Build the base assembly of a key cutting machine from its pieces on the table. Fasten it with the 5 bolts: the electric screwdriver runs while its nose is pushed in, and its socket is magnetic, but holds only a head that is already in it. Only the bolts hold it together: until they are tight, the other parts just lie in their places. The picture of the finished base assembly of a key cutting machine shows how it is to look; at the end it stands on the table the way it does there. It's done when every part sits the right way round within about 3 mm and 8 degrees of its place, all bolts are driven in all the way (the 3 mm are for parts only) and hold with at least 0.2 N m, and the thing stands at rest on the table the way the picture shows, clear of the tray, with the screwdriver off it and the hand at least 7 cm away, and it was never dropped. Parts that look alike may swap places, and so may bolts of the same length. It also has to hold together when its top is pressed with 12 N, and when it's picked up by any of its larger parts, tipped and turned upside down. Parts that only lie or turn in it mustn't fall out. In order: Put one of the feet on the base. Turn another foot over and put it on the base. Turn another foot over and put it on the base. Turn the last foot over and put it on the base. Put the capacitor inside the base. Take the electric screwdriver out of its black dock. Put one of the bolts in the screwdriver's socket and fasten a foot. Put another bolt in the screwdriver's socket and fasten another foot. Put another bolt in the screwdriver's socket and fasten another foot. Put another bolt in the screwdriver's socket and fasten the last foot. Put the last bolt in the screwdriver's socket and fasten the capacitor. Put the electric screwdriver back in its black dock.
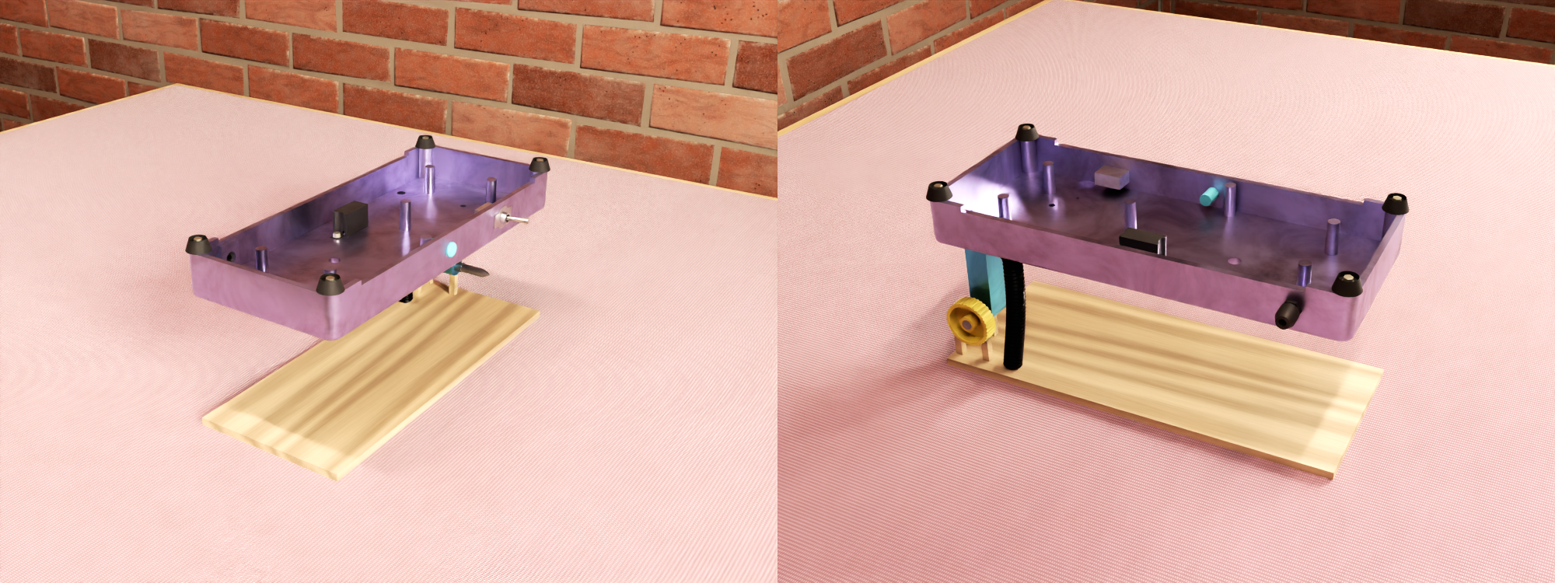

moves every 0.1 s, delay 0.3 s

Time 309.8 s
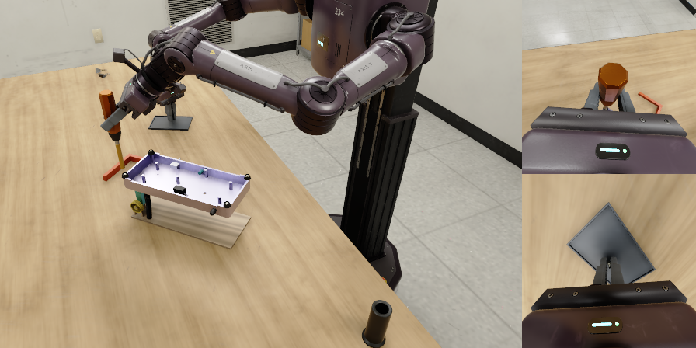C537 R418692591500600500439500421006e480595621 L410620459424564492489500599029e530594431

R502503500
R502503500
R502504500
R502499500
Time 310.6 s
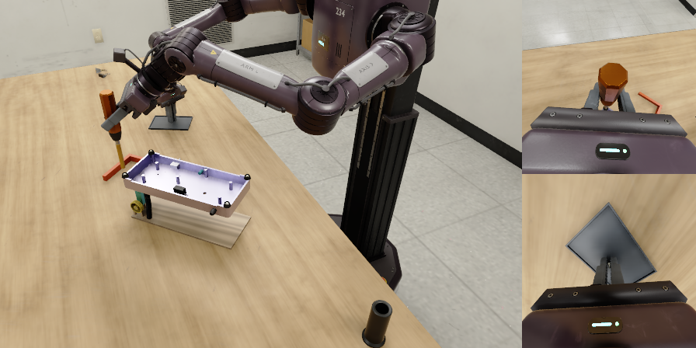C537 R418694591500600500439500421006e480596621 L410620459424564492489500599029e530594431

hold
R502499499500500500515
R502499499500500500504
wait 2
R502499500
hold
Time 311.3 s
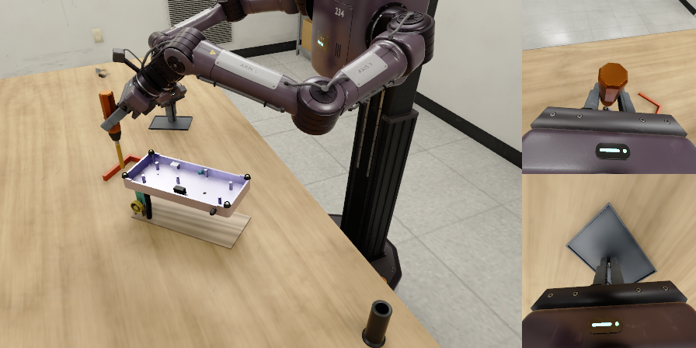C537 R418694591500600500439500421006e480596621 L410620459424564492489500599029e530594431

hold
hold
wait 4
R501498500
R499495502
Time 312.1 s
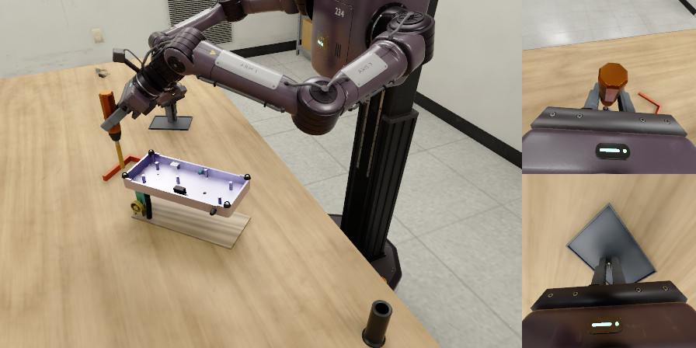C537 R418694591500600500439500421010e480596621 L410620459424564492489500599029e530594431

R496494503
R494496505
R495498505
hold
hold
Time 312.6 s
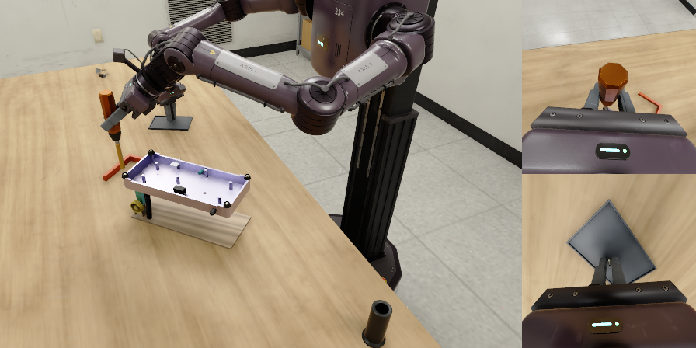C537 R417692592500600500439500421010e480596621 L410620459424564492489500599029e530594431

hold
hold
hold
R501501500
R501503500
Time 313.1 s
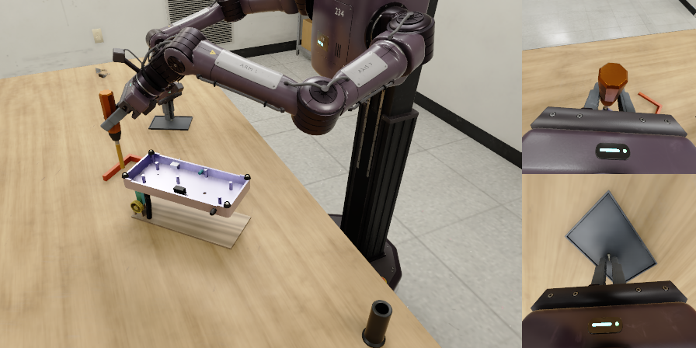C537 R415692593500600500439500421010e479596620 L410620459424564492489500599029e530594431

R502504499
R502503500
R502504500
R502505500
R502499500
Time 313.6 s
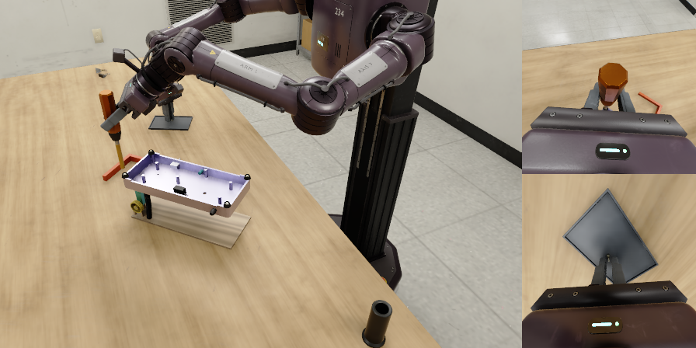C537 R415694593500600500439500421010e479596619 L410620459424564492489500599029e530594431

hold
hold
hold
hold
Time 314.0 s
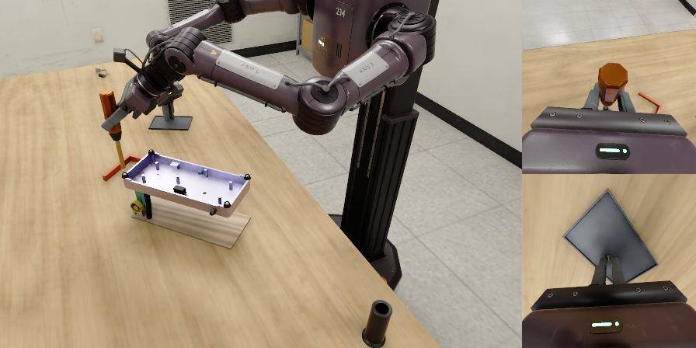C537 R415694593500600500439500421010e479596619 L410620459424564492489500599029e530594431

hold
R502499500500500500490
hold
hold
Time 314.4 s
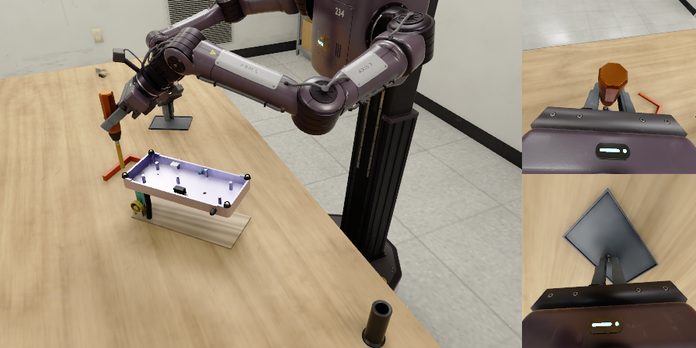C537 R415694593500600500439500421010e479596619 L410620459424564492489500599029e530594431

hold
hold
hold
hold
hold
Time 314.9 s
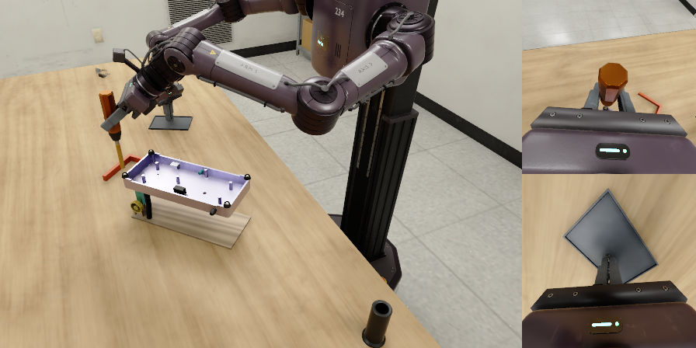C537 R415693593500600500439500421001e479596619 L410620459424564492489500599029e530594431

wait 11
R502496500 L503497502
R502490499 L506495508500502500500
R502483496499494501500 L511492517500504500500
R505477491496483504500 L516488528500507500500
R508478485493472506500 L520485537500509500500
R509487480491463508500 L523485542500510500500
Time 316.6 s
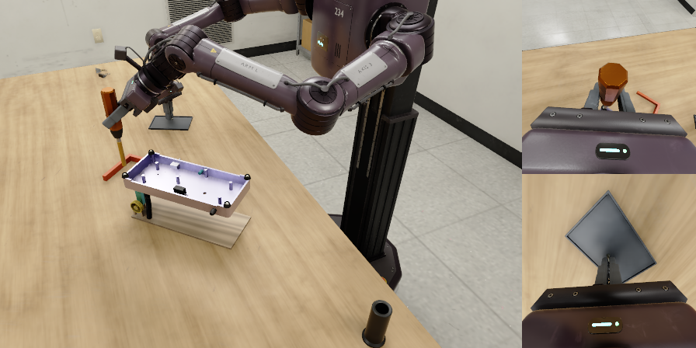C537 R415691593500600500440500420001e479596620 L411619462424564493491500600029e530594431

R510495476491457509500 L524490543500511500500
R510496475492456512500 L523495544500511500500e497502504
R509496475492456514500 L522501544500511500500
R510495476493457516500 L523507543501511500500
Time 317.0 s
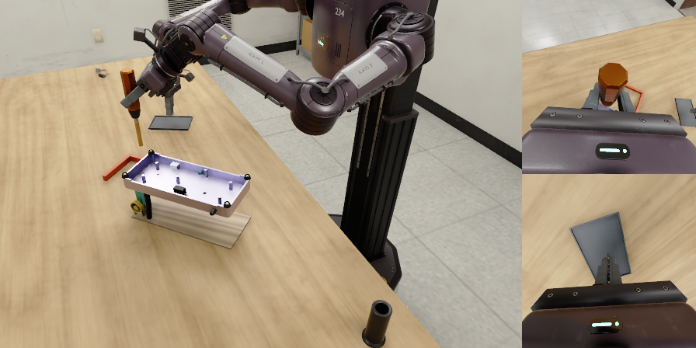C537 R418684586493599487484486402001e484592628 L420614479423564504505500600029e530594432

R511494476493457518500 L524513542501511500500
R511494475494458520500 L523517541500511500500
R510495475495459522500e507495507 L521520536500510500500
R509495476496460524500 L517520527500507500500
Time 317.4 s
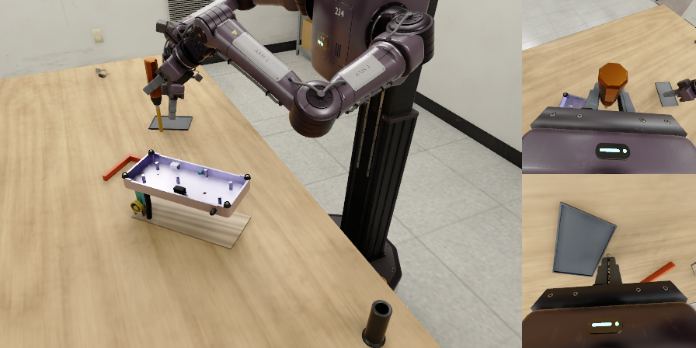C537 R422682574485593466560481422001e491589636 L431617500426564518524500597029e529598434

R509494476497461527500 L511519516500504500500
R511495476497462528500 L506516507e504507499
R510494476498464530500 L503511501500501500500
R510494476499465532500 L502504499
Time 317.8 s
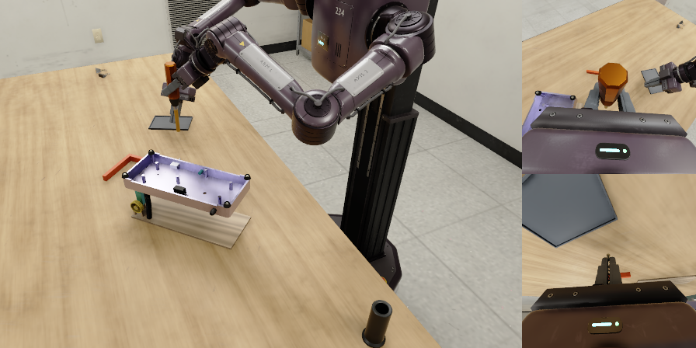C537 R426680563479584450596508473001e495588639 L438626513428564526535500594029e530604436

R510494476499467533500
R511494477499468534500
R512493477500470536500
R511493477501472538500
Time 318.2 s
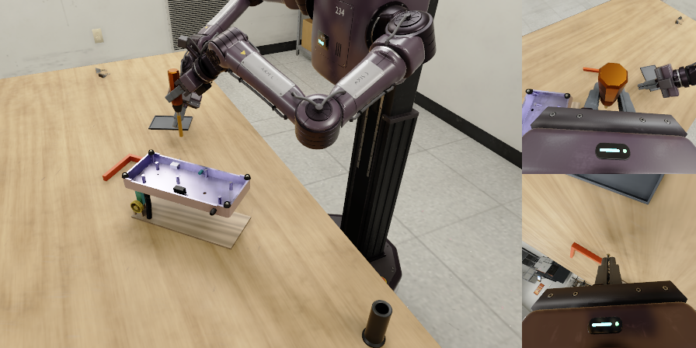C537 R430678552473571435582553523001e497588641 L438630514429565527535500593029e532605435

R511494477501474539500
R511494477502475541500
R511494477502477542500
R511493477502480542500e491511490
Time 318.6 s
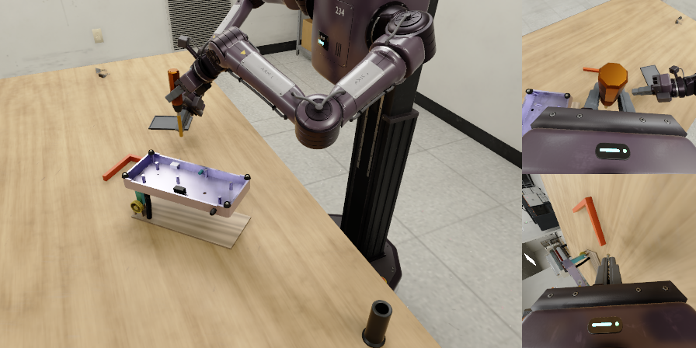C537 R434676543469557424532582548001e497589641 L438630514429565527535500594029e532605435

R511493478503482543500
R510492478503484545500
R511493478504486545500
R511493478504488546500
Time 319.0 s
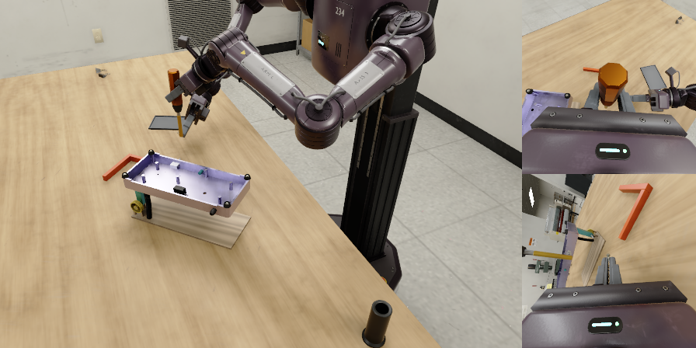C537 R438674533465539415462577551001e495593638 L438630514429565527535500594029e531605435

R510492477503490542500
R506491475502493534500
R503492476502495524500
R499494480501498512500e490506485
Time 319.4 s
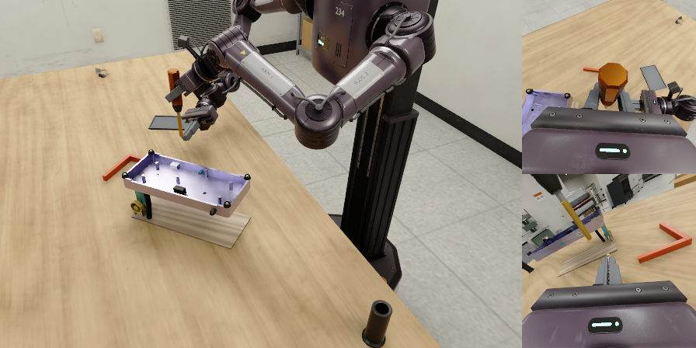C537 R442670522464517408411522539001e491602631 L438630514429565527535500594029e531605435

R497495486500500504500
R499496493500500501500
hold
hold
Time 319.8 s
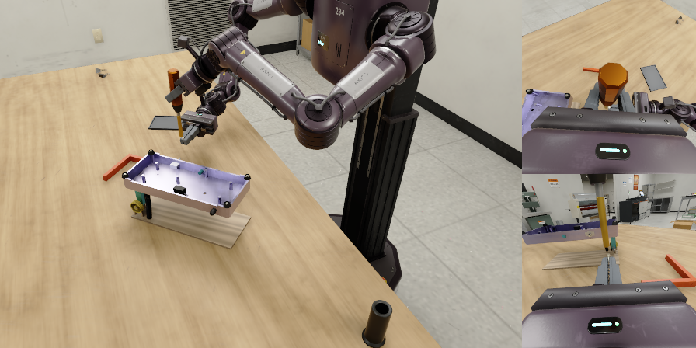C537 R442668513464510407407500536001e487605625 L438630513429565527535500594029e531605435

R501499500
hold
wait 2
L502500501
L503501503
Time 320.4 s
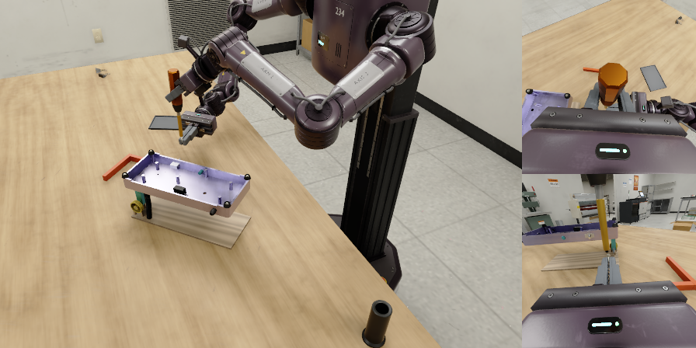C537 R442668513464510407407500536001e487605625 L438630514429565527535500594029e531605435

L503501503
L502501502
hold
hold
hold
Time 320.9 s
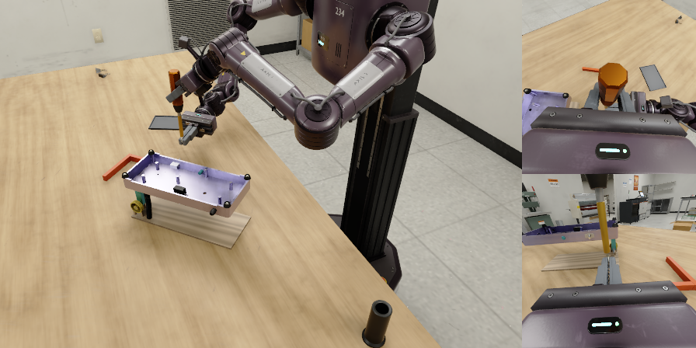C537 R442668513464510407407500536001e487605625 L439630515429565527535500594029e531606436

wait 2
L502501499
L501504499
L501506499
L502506499
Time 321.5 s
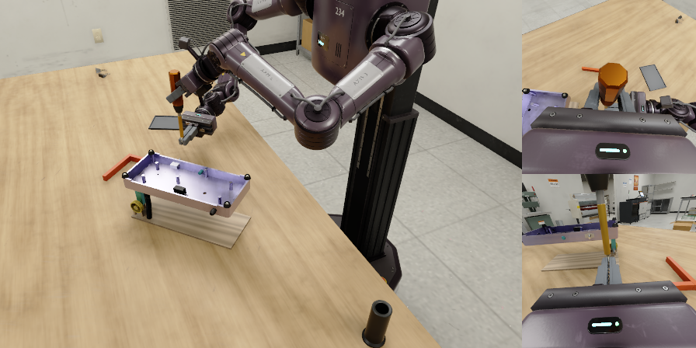C537 R442668513464510407407500536001e487605625 L438631515429565527535500594029e531606436

L502505499
L502504499500500500500
L502504500
L502504500
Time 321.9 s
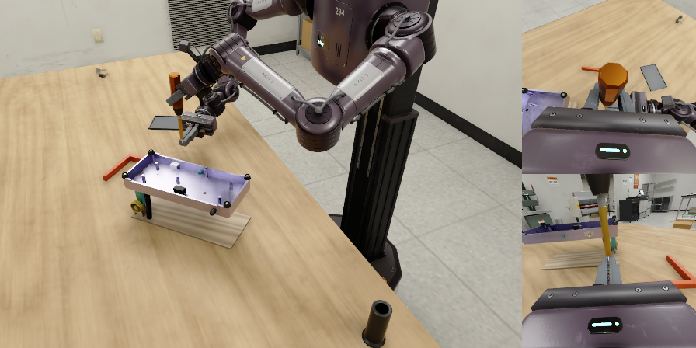C537 R442669513465512407407501536001e487605625 L438633515428564527535500594029e532607436

L502504500
L502504500
L502504500
L502504500
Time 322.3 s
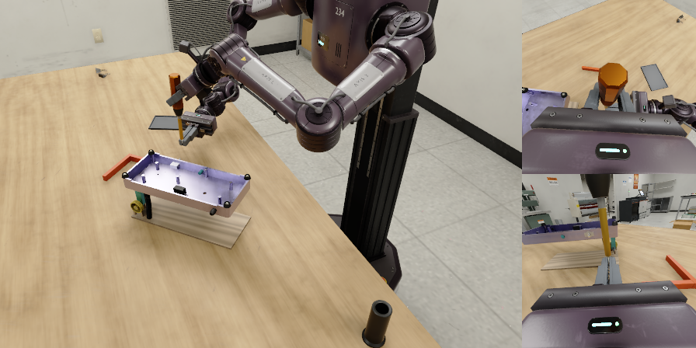C537 R442668513464511407407500536002e487605625 L438633515428564527535500594029e532607436

L502504500
L502504500
L502504500
L503504500
